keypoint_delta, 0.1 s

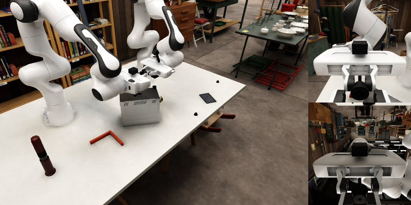R -58 515 978, 70 -1 71, -71 0 70, 17. L -36 516 1000, -70 0 -72, -72 0 70, 38. Camera 847, 0 58 81, 100 0 0

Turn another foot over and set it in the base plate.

R500500500497500503503500497 L498500499503499496496499503
